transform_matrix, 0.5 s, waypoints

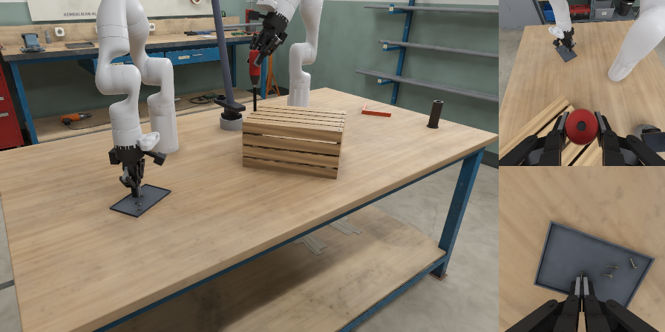R 341 -540 28, 0 0 -100, 76 -65 0, 2. L 286 -83 339, -4 -58 -81, -100 8 0, 37. Camera 1245 -787 534, -73 52 -44, 58 82 0
right matrix: 0.653 0.757 -0.002 0.341 0.757 -0.653 0.000 -0.540 -0.001 -0.002 -1.000 0.028; gripper: 0.002
left matrix: -0.065 -0.997 -0.043 0.286 -0.812 0.078 -0.579 -0.083 0.581 -0.003 -0.814 0.339; gripper: 0.037

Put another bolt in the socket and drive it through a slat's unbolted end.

right matrix: 0.619 0.785 0.018 0.360 0.780 -0.618 0.102 -0.529 0.091 -0.049 -0.995 0.068; gripper: 0.000
left matrix: -0.063 -0.997 -0.040 0.286 -0.807 0.075 -0.585 -0.083 0.587 -0.005 -0.810 0.379; gripper: 0.027
